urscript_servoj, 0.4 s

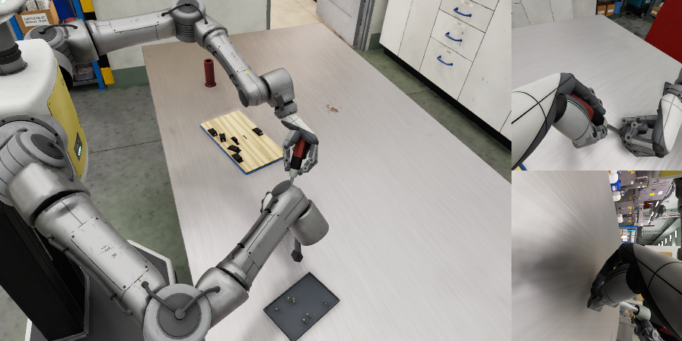R joints 38 60 -40 101 119 -59 -125, 614 -205 10, 52 52 -67, -70 71 0, 0, tips 19 44 122, 20 56 123, 7 48 69, -11 46 61. L joints 92 29 -92 88 90 -34 74, 662 -151 105, -42 -46 -78, -90 35 27, 19, tips 15 -30 133, 27 -63 135, 7 -67 134, -11 -46 60. Torso joints 607. Base. Camera 327 -848 794, 22 70 -67, 95 -30 0
servoj([0.6702, 1.0496, -0.7030, 1.7655, 2.0753, -1.0382, -2.1803]) # right
rq_move(255) # right
set_thumb([0.019, 0.044, 0.122]) # right
set_index([0.020, 0.056, 0.123]) # right
set_middle([0.007, 0.048, 0.069]) # right
set_ring([-0.011, 0.046, 0.061]) # right
servoj([1.5989, 0.5120, -1.6025, 1.5369, 1.5789, -0.5955, 1.2864]) # left
rq_move(209) # left
set_thumb([0.015, -0.030, 0.133]) # left
set_index([0.027, -0.063, 0.135]) # left
set_middle([0.007, -0.067, 0.134]) # left
set_ring([-0.011, -0.046, 0.060]) # left
set_torso([0.607])
set_base([0.000, 0.000, 0.0000])

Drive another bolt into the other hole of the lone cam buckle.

servoj([0.6719, 1.0497, -0.7023, 1.7672, 2.0757, -1.0374, -2.1790]) # right
set_thumb([0.021, 0.048, 0.121]) # right
set_index([0.020, 0.053, 0.121]) # right
servoj([1.5970, 0.5057, -1.6104, 1.5423, 1.5575, -0.5877, 1.3092]) # left
rq_move(246) # left
set_thumb([0.006, -0.057, 0.123]) # left
set_index([0.024, -0.054, 0.131]) # left
set_middle([0.006, -0.055, 0.128]) # left
set_ring([-0.011, -0.045, 0.061]) # left
